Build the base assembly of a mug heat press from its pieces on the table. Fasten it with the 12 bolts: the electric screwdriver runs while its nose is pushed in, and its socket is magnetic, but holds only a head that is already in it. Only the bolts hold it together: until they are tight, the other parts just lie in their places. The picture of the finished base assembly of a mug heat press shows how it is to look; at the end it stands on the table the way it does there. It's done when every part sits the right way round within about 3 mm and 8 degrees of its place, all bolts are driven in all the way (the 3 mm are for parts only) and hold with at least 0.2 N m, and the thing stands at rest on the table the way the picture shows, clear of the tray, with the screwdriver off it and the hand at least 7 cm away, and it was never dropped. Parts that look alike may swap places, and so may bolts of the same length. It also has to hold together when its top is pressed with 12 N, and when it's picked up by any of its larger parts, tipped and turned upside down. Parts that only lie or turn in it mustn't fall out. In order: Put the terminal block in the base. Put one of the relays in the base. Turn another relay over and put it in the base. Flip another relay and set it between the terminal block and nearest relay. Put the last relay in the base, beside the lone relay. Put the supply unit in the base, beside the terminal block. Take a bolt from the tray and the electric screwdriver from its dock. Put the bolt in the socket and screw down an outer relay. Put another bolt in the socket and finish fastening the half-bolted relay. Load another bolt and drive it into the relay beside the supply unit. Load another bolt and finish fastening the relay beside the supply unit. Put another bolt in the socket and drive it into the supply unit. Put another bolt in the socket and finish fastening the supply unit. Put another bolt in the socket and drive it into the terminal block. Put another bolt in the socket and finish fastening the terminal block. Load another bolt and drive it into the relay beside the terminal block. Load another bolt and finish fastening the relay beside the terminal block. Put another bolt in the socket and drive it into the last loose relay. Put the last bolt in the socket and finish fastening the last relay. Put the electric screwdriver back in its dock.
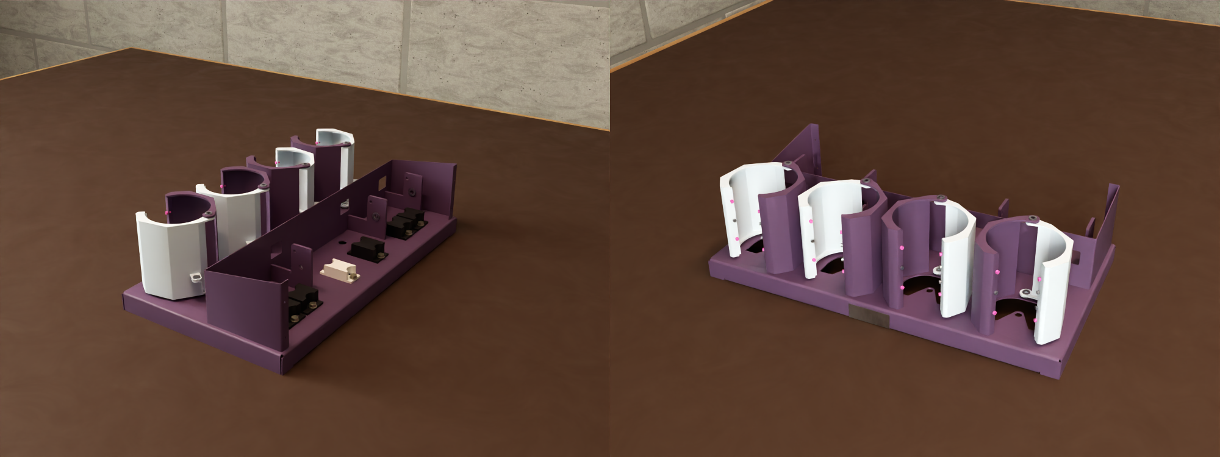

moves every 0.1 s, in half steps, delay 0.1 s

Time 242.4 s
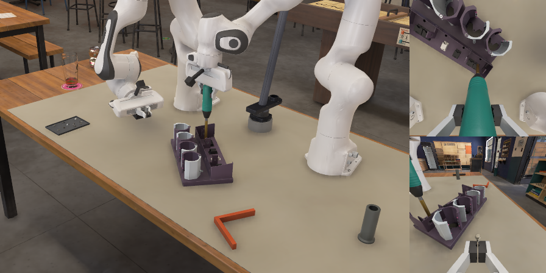C527 R458688663557521421419499442002e459565733 L512665661499600500429499570036e612553640

L501502502
L499502503
hold
L497502499
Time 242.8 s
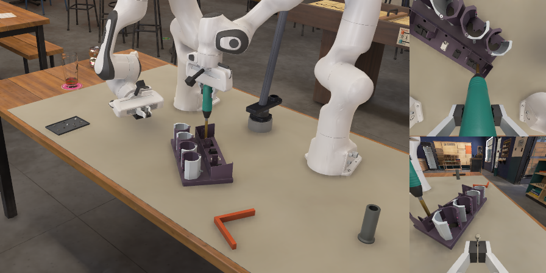C527 R458688663557521421419499442002e459565733 L512665662499600500429500570036e612553640

L499502498
L500502496
L501504497
L500504500
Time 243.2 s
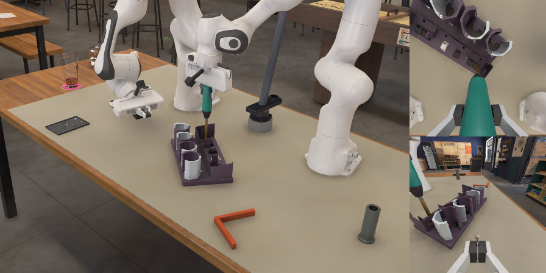C527 R458688663557521421419499442002e459565733 L512665661500600501429499570036e612553640

L501504502
hold
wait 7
L500502500
L500498500
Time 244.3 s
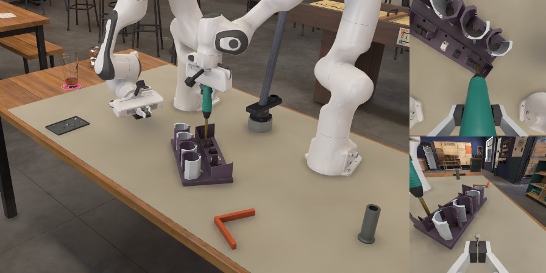C527 R458688663557521421419499442002e459565733 L512665661500600500429500570036e612553640

L500494500
L500490500
L498488501
L498488501
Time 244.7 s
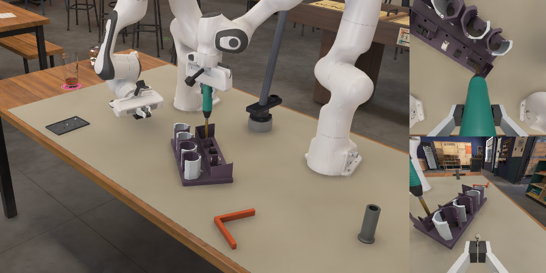C527 R458688663557521421419499442002e459565733 L512664661500600500429500570036e612553640

hold
hold
hold
hold
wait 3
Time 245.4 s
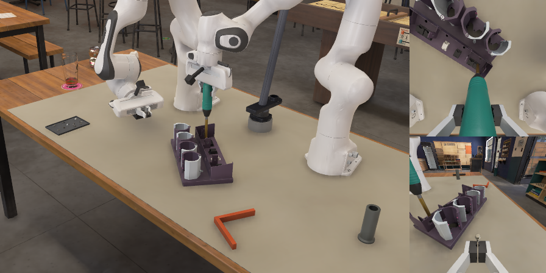C527 R458688663557521421419499442002e459565733 L512664661500600500429500570036e613553640

hold
hold
hold
hold
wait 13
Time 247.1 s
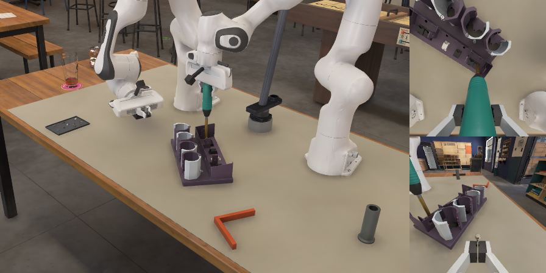C527 R458688663557521421419499442002e459565733 L512664661500600500429500570036e613553640

hold
hold
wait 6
L499502498
L499504498
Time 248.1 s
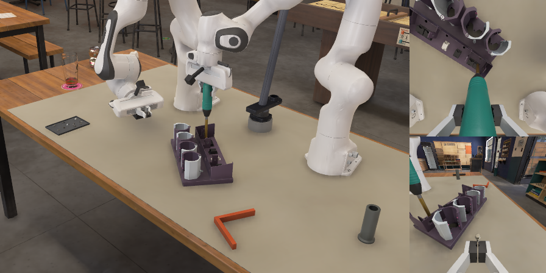C527 R458688663557521421419499442002e459565733 L512664661500600500429500570036e613553640

L499504498
L499502498
L499504498
L500504500
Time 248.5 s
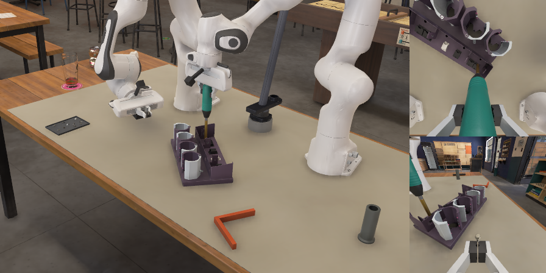C527 R458688663557521421419499442002e459565733 L512665661500600500429500570036e612553640

L500504500
L500502500
hold
hold
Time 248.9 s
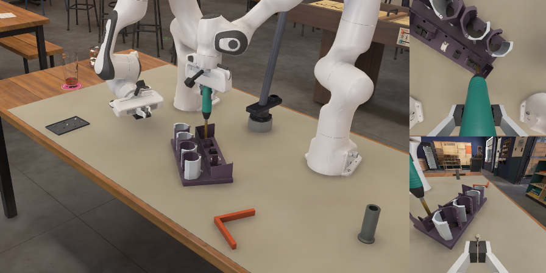C527 R458688663557521421419499442002e459565733 L512666661500600500429500570036e611554640

hold
L500498500
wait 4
L500500500
L500502500
L500506500
L500508500
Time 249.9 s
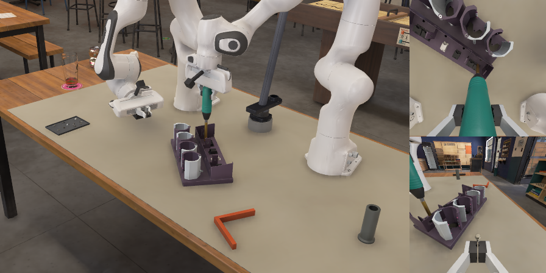C527 R458688663557521421419499442002e459565733 L512667661500600500429500570036e611554639

L500510500
hold
hold
hold
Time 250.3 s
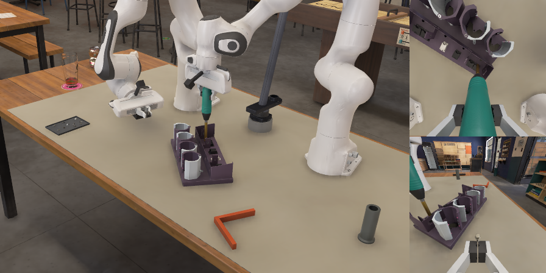C527 R458688663557521421419499442002e459565733 L512667661500600500429500570036e610554639

L503506501
hold
hold
L500506500
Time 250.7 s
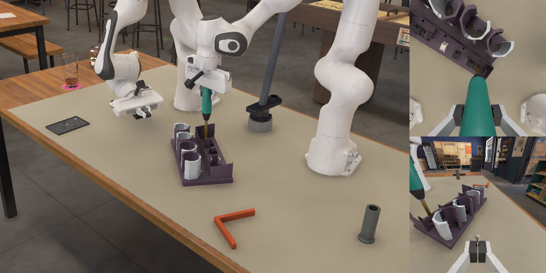C527 R458688663557521421419499442002e459565733 L512667661500600500429500570036e610554639

hold
hold
L503506501
hold
